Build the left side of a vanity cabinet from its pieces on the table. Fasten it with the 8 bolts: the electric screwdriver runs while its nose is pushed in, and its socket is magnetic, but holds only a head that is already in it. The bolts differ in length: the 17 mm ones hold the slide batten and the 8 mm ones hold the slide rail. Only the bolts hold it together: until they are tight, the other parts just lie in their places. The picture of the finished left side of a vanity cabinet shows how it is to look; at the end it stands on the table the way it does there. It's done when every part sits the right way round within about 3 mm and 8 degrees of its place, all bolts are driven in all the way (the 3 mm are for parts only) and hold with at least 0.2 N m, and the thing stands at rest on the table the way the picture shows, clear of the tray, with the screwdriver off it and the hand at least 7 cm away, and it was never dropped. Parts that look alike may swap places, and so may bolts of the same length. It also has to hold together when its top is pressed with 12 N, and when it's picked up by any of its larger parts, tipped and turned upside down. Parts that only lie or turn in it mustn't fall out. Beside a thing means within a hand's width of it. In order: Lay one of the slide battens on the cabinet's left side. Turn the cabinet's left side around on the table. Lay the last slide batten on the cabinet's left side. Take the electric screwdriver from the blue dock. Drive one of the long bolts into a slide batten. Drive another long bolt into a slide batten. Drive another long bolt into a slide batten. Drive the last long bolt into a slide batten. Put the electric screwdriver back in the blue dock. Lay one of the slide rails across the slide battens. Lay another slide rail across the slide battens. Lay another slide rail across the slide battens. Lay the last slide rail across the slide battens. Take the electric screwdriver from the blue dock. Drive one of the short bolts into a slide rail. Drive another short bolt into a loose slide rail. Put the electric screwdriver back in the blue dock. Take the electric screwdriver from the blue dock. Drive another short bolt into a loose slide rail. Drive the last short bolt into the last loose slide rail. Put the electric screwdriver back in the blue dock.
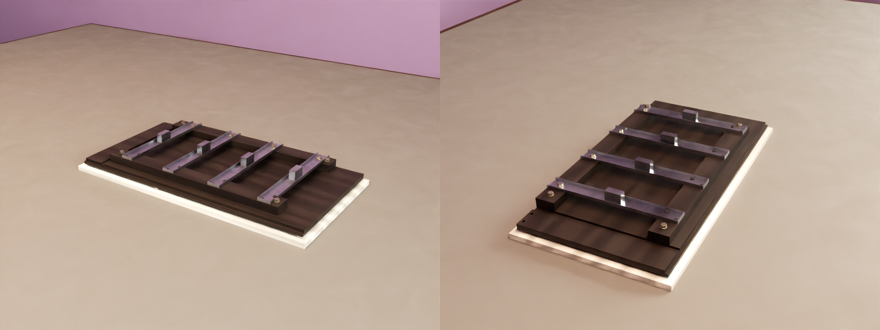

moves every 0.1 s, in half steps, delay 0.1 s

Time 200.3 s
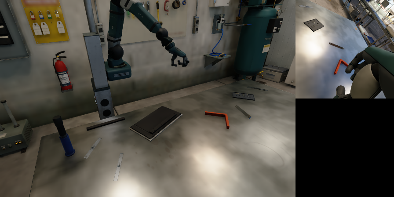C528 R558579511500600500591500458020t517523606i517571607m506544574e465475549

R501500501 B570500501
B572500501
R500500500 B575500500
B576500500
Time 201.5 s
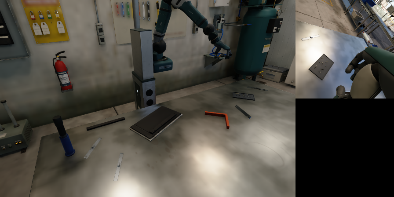C528 R641579545500600500591500459020t517523606i517571607m506544574e548475583

B551500500
B545500500
B539500501
B533500500
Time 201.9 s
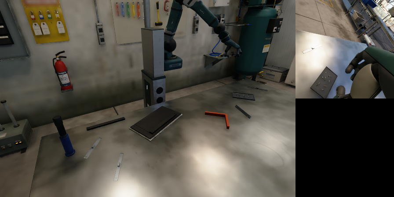C528 R659579552500600500591500459020t517523606i517571607m506544574e566475590

B526500500
B518500500
B511500500
hold
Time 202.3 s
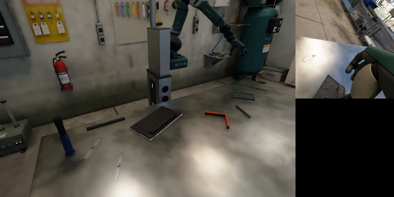C528 R666579556500600500591500459020t517523606i517571607m506544574e574475594

R497500497 B500500496
R496500490500502500500 B499500489
R494500481500504500500 B500500481
R492500474500506500500 B500500473
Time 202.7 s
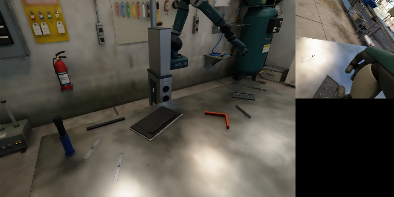C528 R665579550500600500589500455020t517523606i517571607m506544574e574475592

R490500471500506500500 B500500467
R487500471500508500500 B500500460
R487500474500506500500 B500500454
R487500474500506500500 B500500448
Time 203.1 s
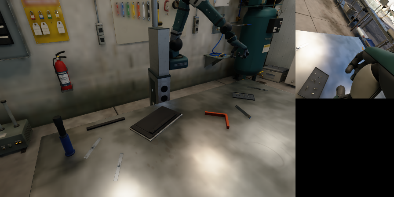C528 R658579534500600500582500443020t517523606i517571607m506544574e573475588

R484500474500506500500 B500500442
R485500475500506500500 B500500437
R485500478500506500500 B500500432
R485500481 B500500427
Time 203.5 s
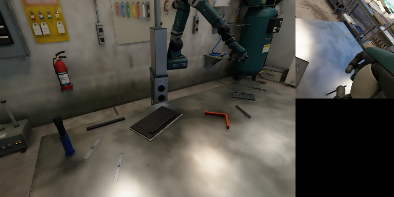C528 R639579508500600500566500425020t517523606i517571607m506544574e570475581

R484500482500504500500 B500500424
R485500487500504500500 B500500421
R488500490500504500500 B500500417
R486500491 B500500415
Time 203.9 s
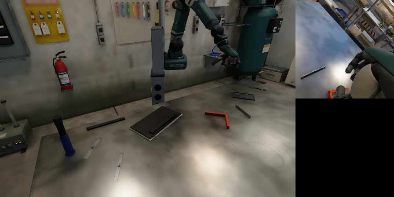C528 R617579488500600500547500412020t517523606i517571607m506544574e566475575

R488500492500502500500 B500500414
R490500495500502500500 B500500412
R493500496500502500500 B500500412
R494500497 B500500412
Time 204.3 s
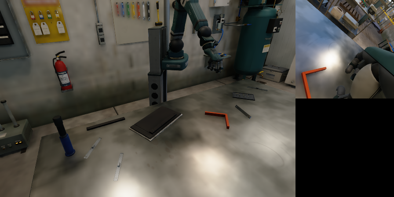C528 R581579471499600500519500402020t517523606i517571607m506544574e559475569

B500500413
B500500414
R504498502 B500500416
R507498502500498500500 B500500419
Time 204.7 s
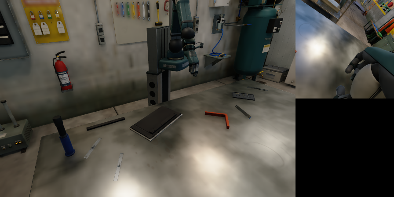C528 R549579465500600500494500400020t517523606i517571607m506544574e552475565

R510500502 B500500422
R511500500500498500500 B500500426
R514500498500496500500 B500500430
R517500498500496500500 B500500435
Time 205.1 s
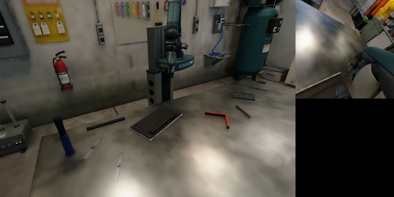C528 R525579466500600500476500403020t517523606i517571607m506544574e546475564

R520500498500496500500 B500500440
R521500497500496500500 B500500446
R523500495500494500500 B500500452
R524500494500494500500 B500500458
